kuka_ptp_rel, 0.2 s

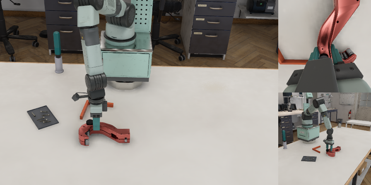R joints 25 55 16 111 -43 19 -67, 427 -125 40, 0 0 -100, 100 5 0, 42. Camera 1730 -39 1091, -83 6 -56, 4 100 5

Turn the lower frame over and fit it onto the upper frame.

PTP_REL {A1 -0.06, A2 0.09, A3 -0.09, A4 -0.03, A5 -0.04, A6 -0.10, A7 0.04}
GRIP(32.1)
